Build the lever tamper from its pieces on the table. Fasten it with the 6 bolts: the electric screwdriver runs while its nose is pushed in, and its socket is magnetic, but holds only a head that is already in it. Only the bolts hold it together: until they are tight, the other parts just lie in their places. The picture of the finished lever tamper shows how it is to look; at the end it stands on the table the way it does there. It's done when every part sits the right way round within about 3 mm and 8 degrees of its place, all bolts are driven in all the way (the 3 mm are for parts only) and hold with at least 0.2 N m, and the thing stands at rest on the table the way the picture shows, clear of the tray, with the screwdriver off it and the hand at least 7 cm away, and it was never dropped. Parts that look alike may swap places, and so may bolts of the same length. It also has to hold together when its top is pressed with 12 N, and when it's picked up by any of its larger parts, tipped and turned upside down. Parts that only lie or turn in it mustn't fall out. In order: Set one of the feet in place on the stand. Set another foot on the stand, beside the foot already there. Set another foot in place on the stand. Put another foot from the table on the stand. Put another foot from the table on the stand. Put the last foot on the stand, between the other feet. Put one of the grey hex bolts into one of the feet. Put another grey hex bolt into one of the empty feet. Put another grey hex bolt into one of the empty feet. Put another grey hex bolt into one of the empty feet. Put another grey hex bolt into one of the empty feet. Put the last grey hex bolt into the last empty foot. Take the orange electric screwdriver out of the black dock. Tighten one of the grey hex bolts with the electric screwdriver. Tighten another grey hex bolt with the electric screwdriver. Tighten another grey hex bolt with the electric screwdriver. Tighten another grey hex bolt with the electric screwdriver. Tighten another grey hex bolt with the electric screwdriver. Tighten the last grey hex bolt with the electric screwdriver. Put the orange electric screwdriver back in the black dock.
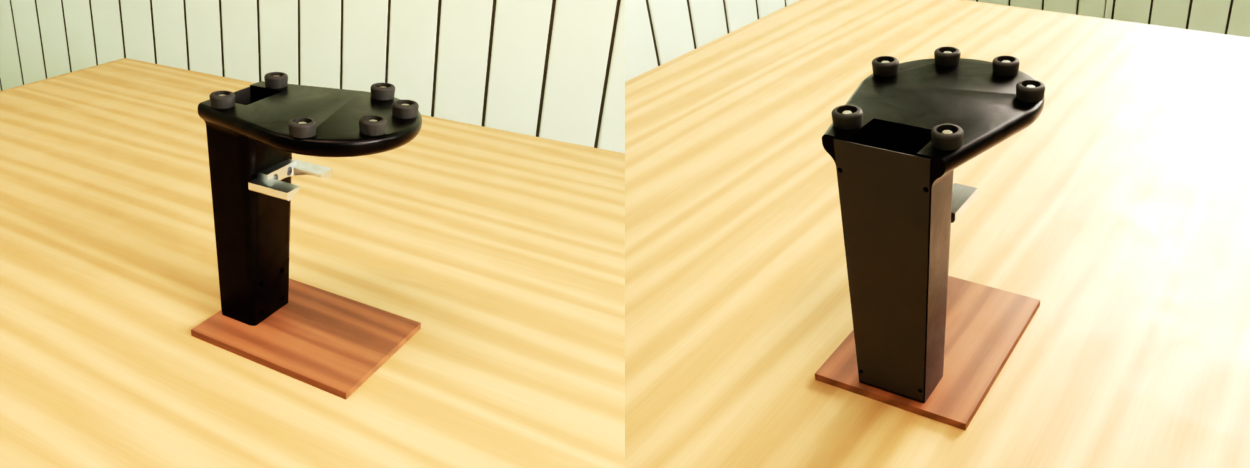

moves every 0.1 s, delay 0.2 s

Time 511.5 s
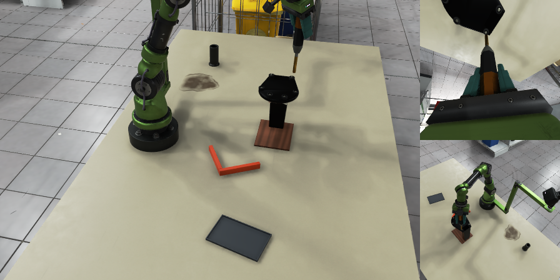C537 R575637564531593518450500586035e481597544

R497503499
R498503499
R499502499
R499502500
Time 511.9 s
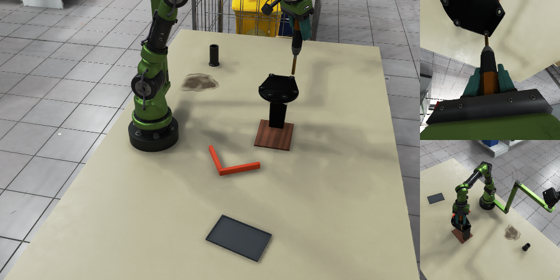C537 R574638563531593518450500586035e479596544

R500502500
R500502500
R500502500
R500501500
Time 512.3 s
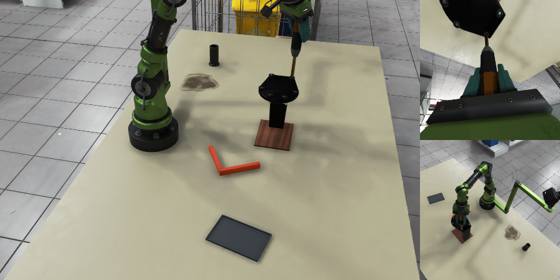C537 R574640563531593518450500586035e479596544

R500502500
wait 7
R500502500
R499503500
R500504500
R500505500
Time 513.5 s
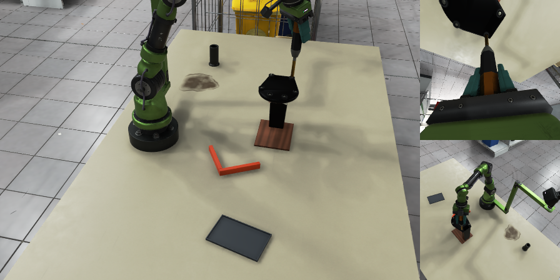C537 R574640563532593518450500586035e479596544

R500506499
hold
R501503499
R501502499
